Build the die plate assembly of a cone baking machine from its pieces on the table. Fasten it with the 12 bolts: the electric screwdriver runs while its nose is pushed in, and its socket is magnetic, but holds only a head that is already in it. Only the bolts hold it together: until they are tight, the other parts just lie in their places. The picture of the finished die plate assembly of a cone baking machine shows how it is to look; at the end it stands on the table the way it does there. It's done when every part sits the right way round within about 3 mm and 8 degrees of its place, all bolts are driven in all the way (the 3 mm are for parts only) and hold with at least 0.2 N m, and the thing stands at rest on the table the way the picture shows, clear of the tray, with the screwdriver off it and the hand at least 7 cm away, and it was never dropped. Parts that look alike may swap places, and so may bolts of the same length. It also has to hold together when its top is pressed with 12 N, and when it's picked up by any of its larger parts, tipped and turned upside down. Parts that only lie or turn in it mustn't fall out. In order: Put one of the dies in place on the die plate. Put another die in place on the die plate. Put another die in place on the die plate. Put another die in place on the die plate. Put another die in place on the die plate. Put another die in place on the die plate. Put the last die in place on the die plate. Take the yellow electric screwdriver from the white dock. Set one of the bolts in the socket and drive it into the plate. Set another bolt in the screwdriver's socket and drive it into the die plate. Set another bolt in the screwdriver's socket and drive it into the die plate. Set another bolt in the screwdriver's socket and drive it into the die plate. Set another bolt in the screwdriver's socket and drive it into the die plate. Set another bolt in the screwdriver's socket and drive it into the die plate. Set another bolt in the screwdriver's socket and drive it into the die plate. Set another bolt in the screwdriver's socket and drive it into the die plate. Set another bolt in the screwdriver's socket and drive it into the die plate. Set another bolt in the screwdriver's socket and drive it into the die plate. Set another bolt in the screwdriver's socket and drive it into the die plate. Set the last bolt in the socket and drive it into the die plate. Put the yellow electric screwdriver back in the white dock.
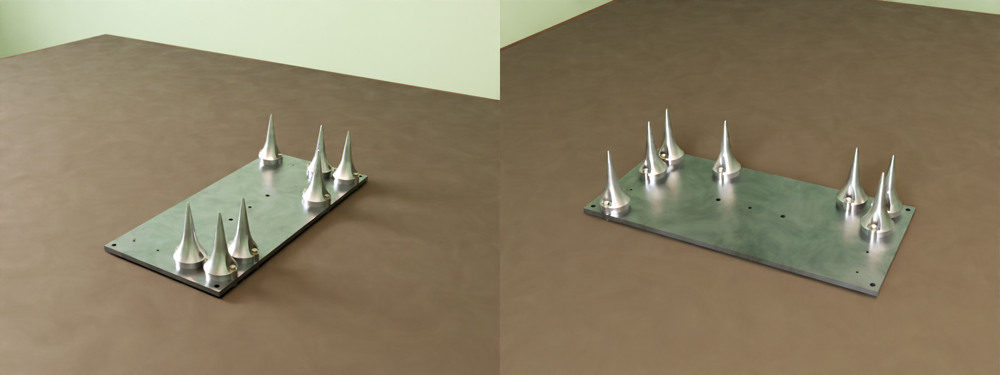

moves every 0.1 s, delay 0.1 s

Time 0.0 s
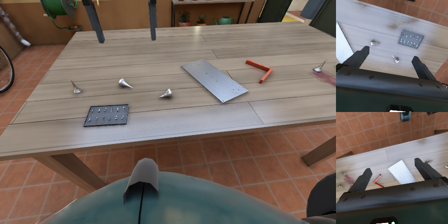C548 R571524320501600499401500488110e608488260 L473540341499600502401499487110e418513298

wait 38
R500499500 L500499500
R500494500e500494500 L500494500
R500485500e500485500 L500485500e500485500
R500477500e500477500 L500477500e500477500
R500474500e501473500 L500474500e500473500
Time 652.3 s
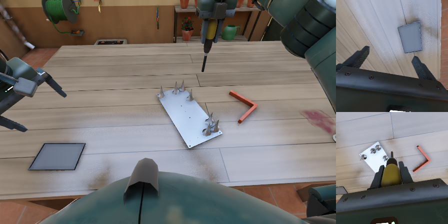C548 R533563386500600503599500512035e562526318 L415575315495596526446519418109e365534250

B494492426
B494492426
B495493430
B496493438
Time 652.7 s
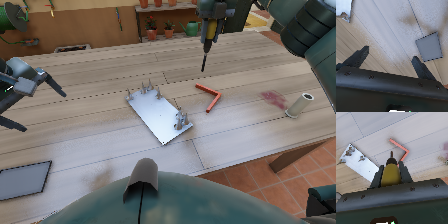C548 R533563386500600503599500512035e564526316 L415575315494596526446519418109e365534253

B496494449
B497496462
B498498476
hold
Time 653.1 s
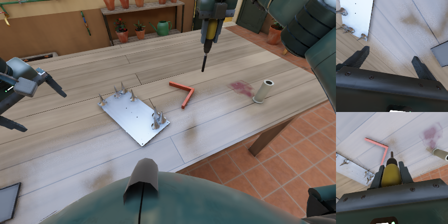C548 R532563386499600503599500512035e561526318 L415575315494596526446519418109e364534250

hold
hold
hold
hold
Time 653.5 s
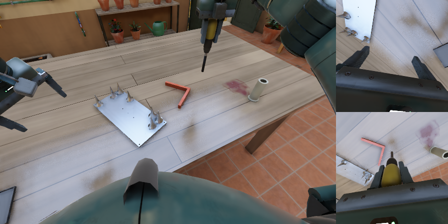C548 R532563386500600503599500512035e562526318 L415575315494596526446519418109e365534250

hold
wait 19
R503499499
R509498498
R519498497
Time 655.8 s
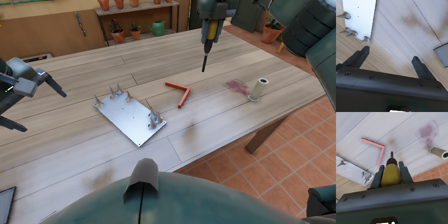C548 R533563386500600503599500512035e562526318 L415575315495596526446519418109e365534250

R528498496
R538497494
R545496492
R549496491
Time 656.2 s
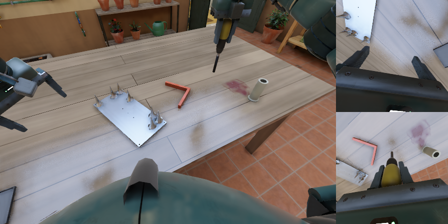C548 R546562384500600503599500512035e572526316 L415575315495596526446519418109e365534250

R551496491
R551496490
R551497490
R550497490
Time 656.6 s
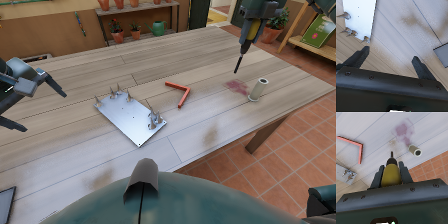C548 R570561379500600503599500512035e590527309 L415575315495596526446519418109e364534250

R549498491500500500500
R545498492
R540498493
R531497495
